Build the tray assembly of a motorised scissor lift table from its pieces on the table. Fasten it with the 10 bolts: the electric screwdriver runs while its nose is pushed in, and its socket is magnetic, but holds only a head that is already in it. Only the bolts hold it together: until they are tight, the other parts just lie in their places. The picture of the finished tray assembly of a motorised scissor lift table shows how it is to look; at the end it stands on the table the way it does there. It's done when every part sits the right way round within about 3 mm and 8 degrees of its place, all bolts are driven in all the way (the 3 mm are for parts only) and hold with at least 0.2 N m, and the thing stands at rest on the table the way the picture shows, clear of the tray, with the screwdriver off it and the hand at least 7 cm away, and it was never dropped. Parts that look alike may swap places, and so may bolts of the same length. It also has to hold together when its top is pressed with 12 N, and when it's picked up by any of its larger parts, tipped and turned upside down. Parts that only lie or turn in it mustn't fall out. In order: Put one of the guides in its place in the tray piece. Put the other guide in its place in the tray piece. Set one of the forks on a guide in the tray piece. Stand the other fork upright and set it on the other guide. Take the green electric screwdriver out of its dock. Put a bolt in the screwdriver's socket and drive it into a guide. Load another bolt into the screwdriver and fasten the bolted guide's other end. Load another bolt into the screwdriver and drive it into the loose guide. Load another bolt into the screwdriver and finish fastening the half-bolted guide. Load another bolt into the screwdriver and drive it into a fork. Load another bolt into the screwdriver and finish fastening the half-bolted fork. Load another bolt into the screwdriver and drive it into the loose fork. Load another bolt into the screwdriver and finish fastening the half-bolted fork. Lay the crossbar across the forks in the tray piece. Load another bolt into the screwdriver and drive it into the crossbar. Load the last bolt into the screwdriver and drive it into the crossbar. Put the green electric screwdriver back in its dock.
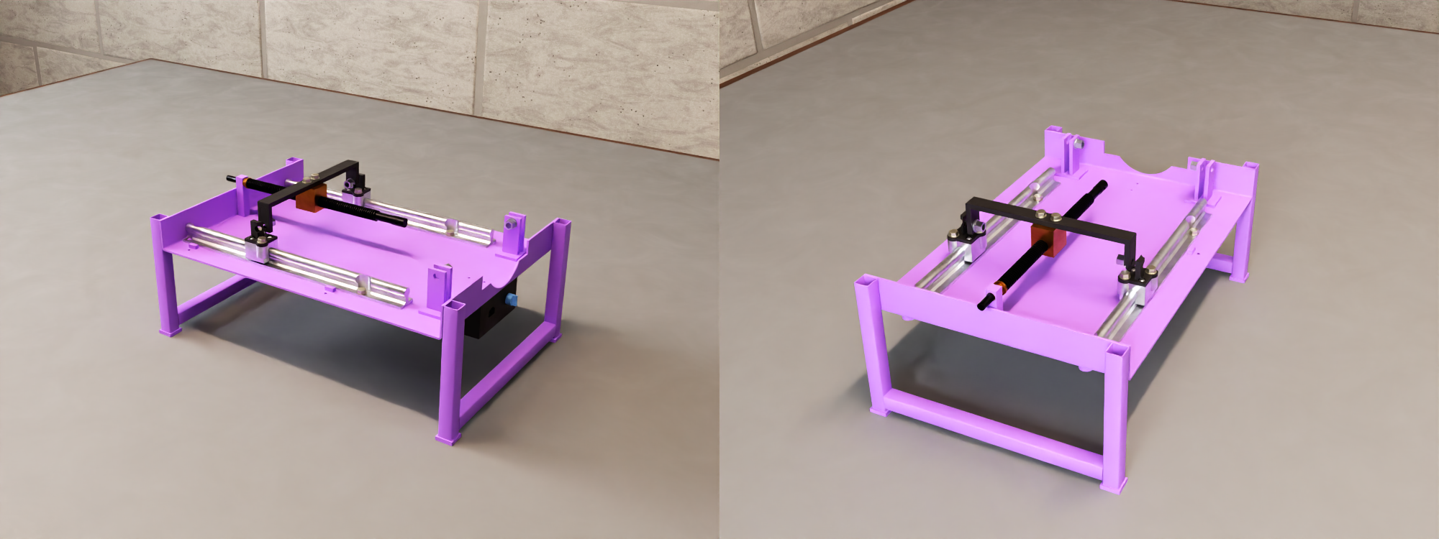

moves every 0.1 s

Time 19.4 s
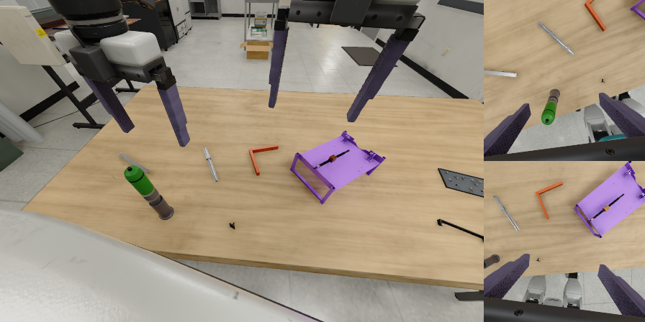C550 R536544316499600499595500468128e588509272 L460562316499600501594501465128e392494282 E518550

L493498506501495499500e496501494
L490498508501494499500
L488498510501493498500e494501492
L486498512501491498500
L483498514502490497500e492502489
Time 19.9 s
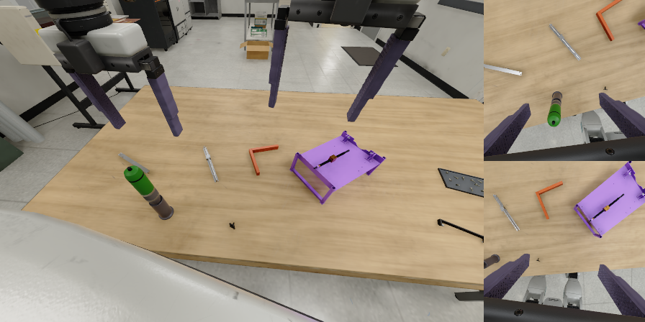C550 R536544316499600499595501468128e588509272 L454561321502600503597498478128e389495279 E518550

L480498515502489497500
L478498515502488497500e490506487
L476500515502487496500e490505486
L474500515502487496500e488508486
L471502515501486496500e488510487
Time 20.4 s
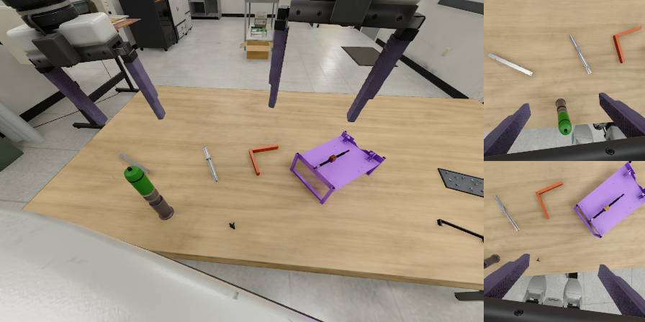C550 R536544316499600499595501468128e588509272 L443560329508599507600492498128e382499271 E518550

L470505515500485495500e489512487
L469507515500485494500e489514487
L469510513500485494500e489516488
L469513512500485495500
L470516511499486495500e490518492
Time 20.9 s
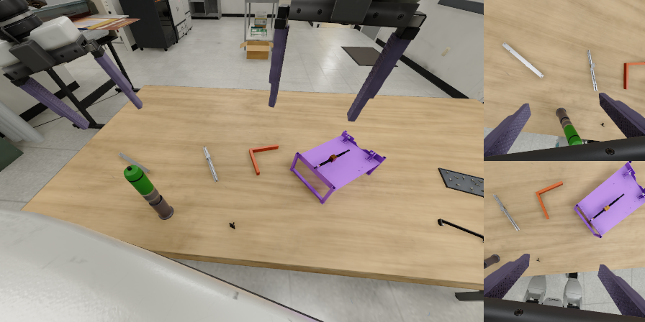C550 R536544316499600499595501468128e588509272 L427564337518598511594480526128e376508265 E518550

L472519510498487494500
L474523509498487494500e492520495
L476526509497487495500e493523498
L479528508496488495500e495522501
L482530507496490496500e496522503
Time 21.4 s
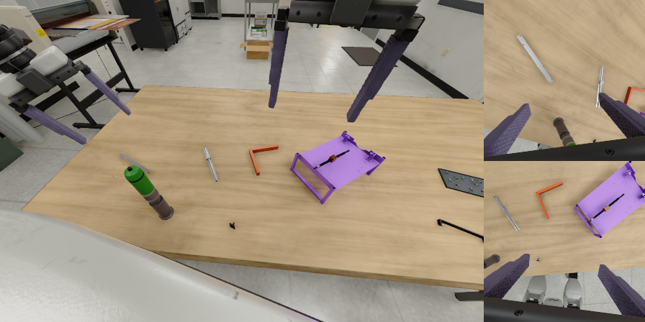C550 R536544316499600499595501468128e588509272 L412578343527595511580471552128e372520263 E518550

L486531507496491497500e497522505
L489532508496491497500e499520507
L492532508496492498500e501519509
L493531507495494499500
L495530507495495500500
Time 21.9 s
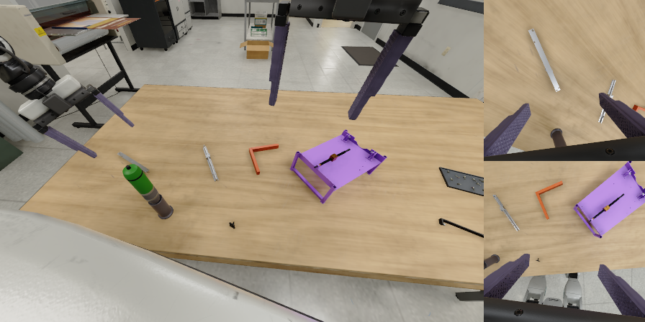C550 R536543316499600499595501468128e588508272 L406594347531595508570472566128e371530267 E518550

L496528507496495501500
L497526507496496501500
L496524508497497502500e505510514
L496522508497497504500e505505514
L495518508497498505500e506502514
